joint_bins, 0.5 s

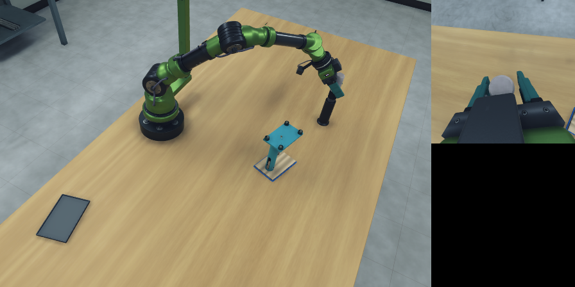R joints -13 46 41 73 -75 48 41, 546 358 932, 61 22 -77, 34 -94 0, 60. Camera 613 -773 1724, -30 61 -74, 87 48 4

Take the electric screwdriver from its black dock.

129 126 129 128 130 129 126 74
